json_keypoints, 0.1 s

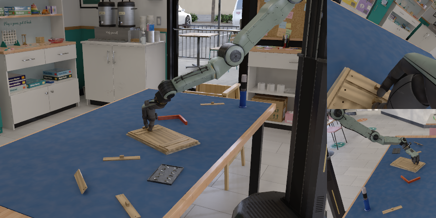R 750 -83 42, 5 -9 -99, 30 -95 10, 5, tips 19 39 148, 21 73 150, 8 53 89, -13 49 80. Base. Camera 1036 1624 637, -20 -94 -28, -98 21 -1
{"arm": {"points": [743.7, -72.4, 161.5, 745.9, -71.7, 40.9, 753.3, -95.0, 43.4], "thumb": [19.3, 39.3, 148.3], "index": [21.3, 73.3, 150.1], "middle": [8.0, 52.6, 89.4], "ring": [-13.5, 48.5, 79.7]}, "base": [0.0, 0.0, 0.000]}

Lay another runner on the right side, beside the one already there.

{"arm": {"points": [743.3, -72.1, 158.2, 746.1, -73.3, 37.8, 752.5, -93.4, 40.0], "thumb": [19.3, 42.3, 148.3], "index": [21.3, 69.3, 150.1], "middle": [8.0, 52.4, 89.3], "ring": [-13.5, 48.5, 79.6]}}
